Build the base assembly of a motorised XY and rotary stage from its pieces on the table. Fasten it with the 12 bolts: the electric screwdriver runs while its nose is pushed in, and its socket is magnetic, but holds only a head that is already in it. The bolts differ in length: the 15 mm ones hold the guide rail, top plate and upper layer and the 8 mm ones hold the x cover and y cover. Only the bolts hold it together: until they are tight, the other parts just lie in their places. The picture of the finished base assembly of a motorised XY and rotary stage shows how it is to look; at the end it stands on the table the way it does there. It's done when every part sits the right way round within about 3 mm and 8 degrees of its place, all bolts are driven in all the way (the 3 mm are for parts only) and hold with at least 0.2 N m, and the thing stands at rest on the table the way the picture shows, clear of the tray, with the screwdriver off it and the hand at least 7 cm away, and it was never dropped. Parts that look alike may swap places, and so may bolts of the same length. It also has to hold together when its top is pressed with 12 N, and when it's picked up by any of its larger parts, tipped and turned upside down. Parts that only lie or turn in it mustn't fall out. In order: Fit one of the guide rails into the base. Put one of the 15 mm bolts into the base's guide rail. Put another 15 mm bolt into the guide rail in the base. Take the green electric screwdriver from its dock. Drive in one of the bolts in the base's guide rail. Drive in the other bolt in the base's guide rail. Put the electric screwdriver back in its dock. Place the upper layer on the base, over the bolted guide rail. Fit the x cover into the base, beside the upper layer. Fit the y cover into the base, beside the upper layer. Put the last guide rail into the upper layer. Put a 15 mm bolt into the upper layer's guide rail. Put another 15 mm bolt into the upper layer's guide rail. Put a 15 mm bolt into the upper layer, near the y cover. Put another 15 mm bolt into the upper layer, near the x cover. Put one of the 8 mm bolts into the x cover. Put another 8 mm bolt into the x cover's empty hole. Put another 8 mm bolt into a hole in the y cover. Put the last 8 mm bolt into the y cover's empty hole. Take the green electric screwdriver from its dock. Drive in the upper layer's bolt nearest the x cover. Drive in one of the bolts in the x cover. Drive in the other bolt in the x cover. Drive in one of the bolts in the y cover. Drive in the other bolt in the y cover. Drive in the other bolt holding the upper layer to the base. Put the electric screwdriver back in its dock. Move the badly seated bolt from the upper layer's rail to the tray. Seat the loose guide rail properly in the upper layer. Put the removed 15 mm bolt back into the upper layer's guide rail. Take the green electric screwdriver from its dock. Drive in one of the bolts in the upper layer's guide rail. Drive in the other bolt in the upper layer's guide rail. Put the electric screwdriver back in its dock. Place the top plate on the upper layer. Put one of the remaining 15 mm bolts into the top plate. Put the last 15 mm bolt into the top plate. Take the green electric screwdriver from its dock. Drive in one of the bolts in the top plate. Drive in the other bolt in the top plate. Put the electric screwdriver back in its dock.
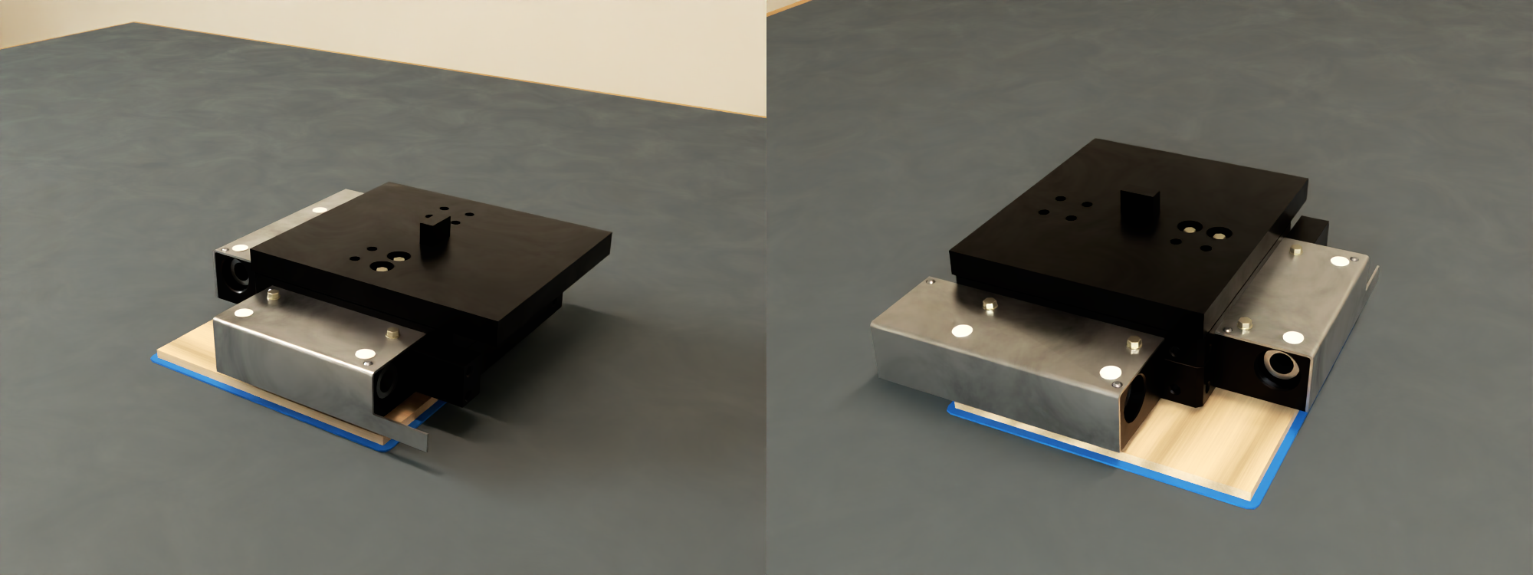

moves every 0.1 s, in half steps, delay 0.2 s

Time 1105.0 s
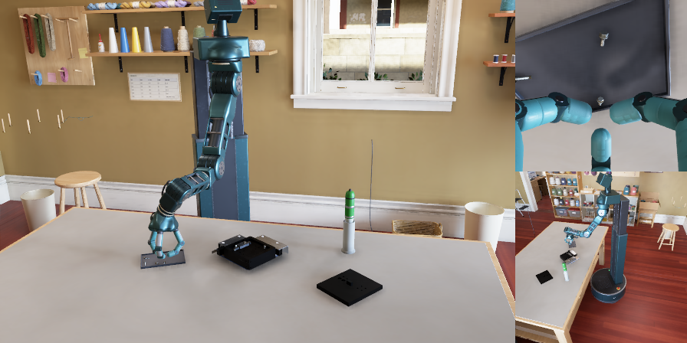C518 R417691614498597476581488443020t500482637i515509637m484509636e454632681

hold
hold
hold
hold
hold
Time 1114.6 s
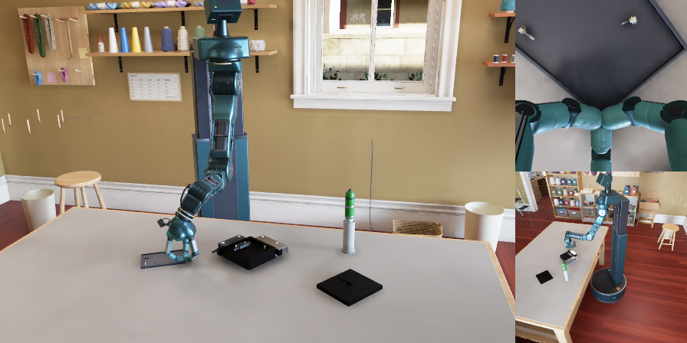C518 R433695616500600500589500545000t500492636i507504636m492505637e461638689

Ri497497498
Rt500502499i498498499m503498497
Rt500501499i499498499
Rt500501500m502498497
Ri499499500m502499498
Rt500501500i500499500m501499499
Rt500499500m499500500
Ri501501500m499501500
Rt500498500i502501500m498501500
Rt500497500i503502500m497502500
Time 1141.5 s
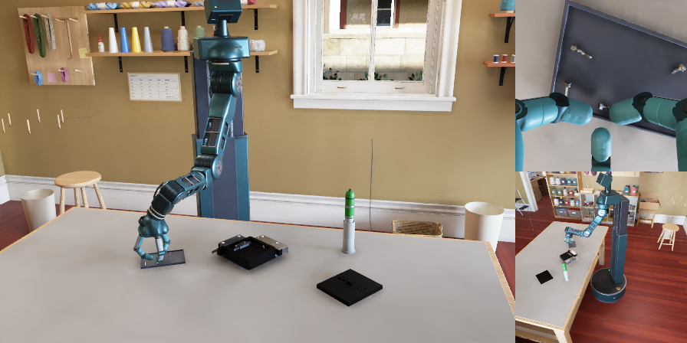C518 R410692613501599490600499500018t500482636i515509637m485509636e451632681

R499514502m502499499
R499512502t500501500i499499500m501499500
R500508500
Rt500501500
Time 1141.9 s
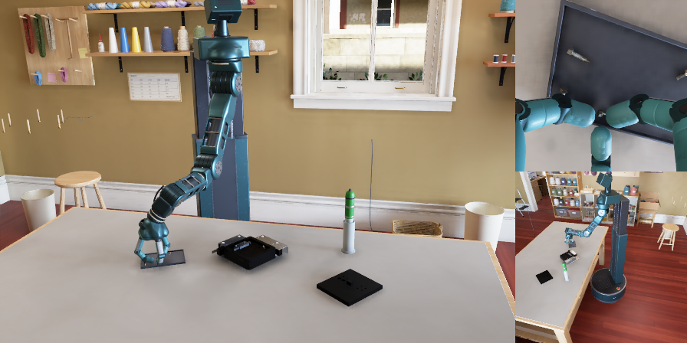C518 R410695613501599490600499500013t500485635i512507635m487507635e451632681

Rt500501500i499499500m501499500
Rt500501500
Rt500501500
Rt500501500i499499500m501499500
Rt500501500
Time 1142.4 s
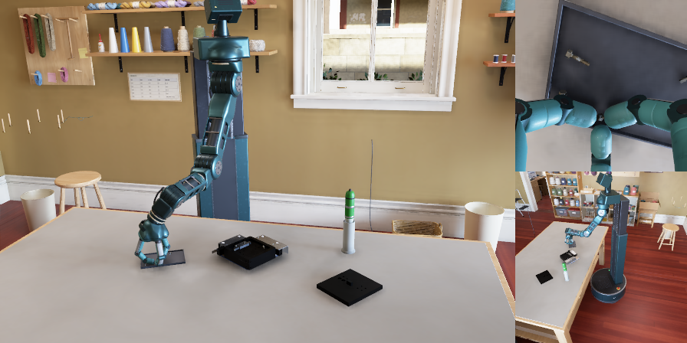C518 R410696613501599490600499500009t500487635i510506635m489506635e451631681

Rt500501500
Rt500501500i499499500m501499500
Rt500501500
Rt500501500
Rt500501500
Rt500501500i499499500m501499500
Rt500501500
Rt500501500
Rt500501500i499499500m501499500
Rt500501500
Rt500501500
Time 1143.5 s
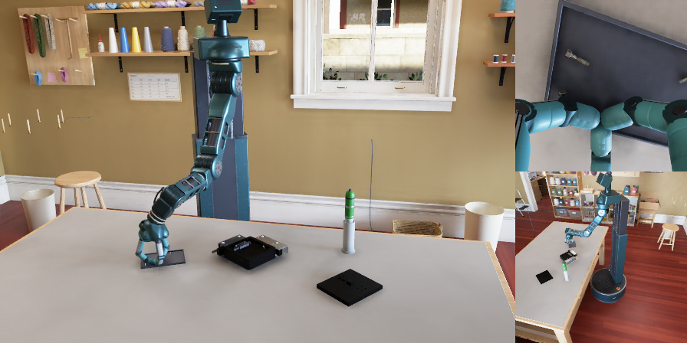C518 R410696613501599490600499500003t500489635i508505635m491505635e451631681

Rt500501500i499499500m501499500
hold
Rt500501500
Ri498499499
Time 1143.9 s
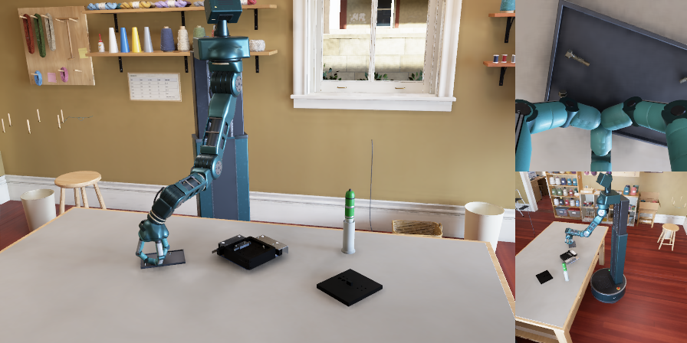C518 R410696613501599490600499500002t500490635i508504635m492505635e451631681

R498500506m502499499
R495498513t500502499
R494498519
R494500519
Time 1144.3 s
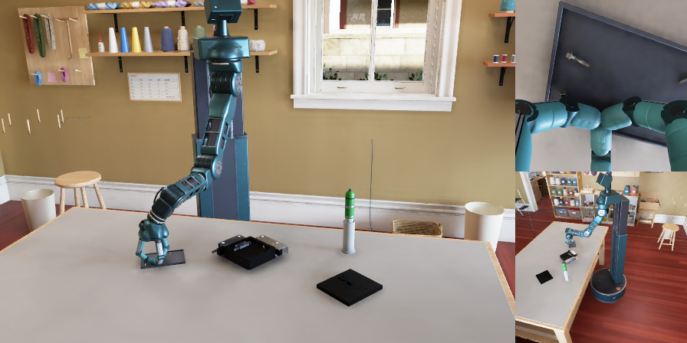C518 R410696614501599490600499500001t500490636i507504635m492505635e451632681

R495502520
R495502520
R497502514
hold
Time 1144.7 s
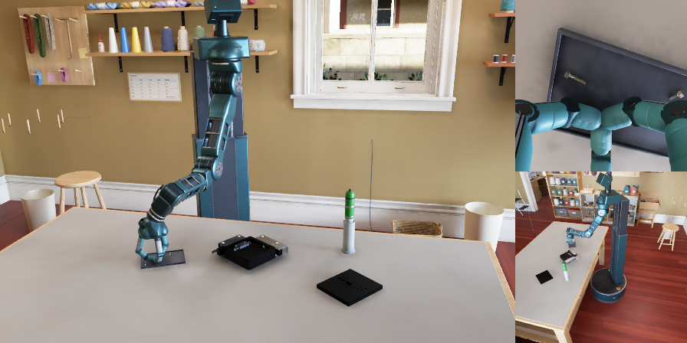C518 R409696618501599489600499500001t500491635i507504635m492505635e451634684

Rt500501500i499500500m501500500
R498502499t500499500i501500500m499500500
hold
Rt500498500i502501500m498501500
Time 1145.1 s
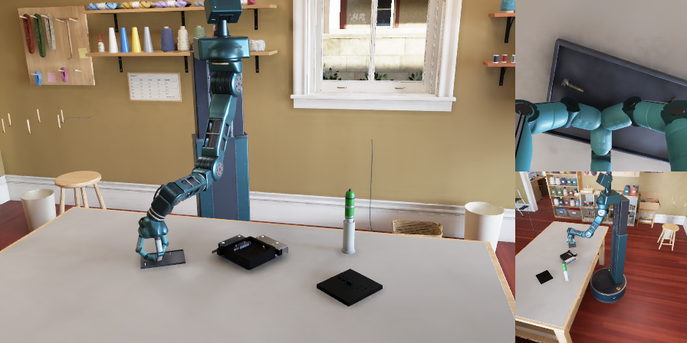C518 R409696619501599490600499500001t500491636i508504635m492505635e452635686

Rt500496500i504502500m497502500
Rt500496501i504502501m497502501
hold
Rm498501501
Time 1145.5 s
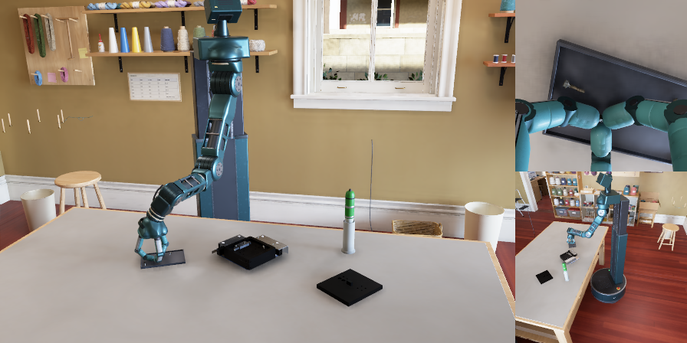C518 R408696619501599490600499500007t500488636i510506635m490506635e451635686

R500496500t500499500i501501500
R502492501
R502484501t500493500i506503500m494503500
R502478501t500492500i507504500m493504500
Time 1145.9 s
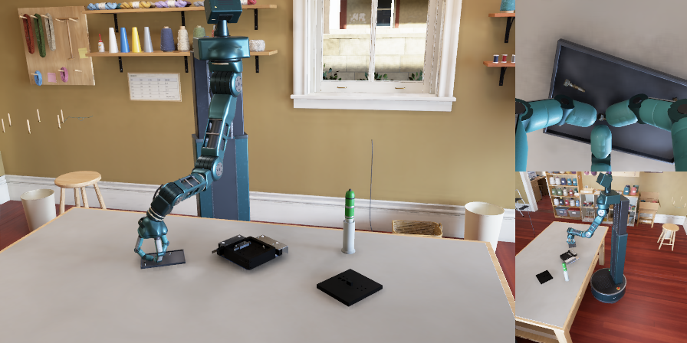C518 R408696619501599490600499500012t500486636i512507636m488507636e451635686

R500482500
R500492500
hold
hold
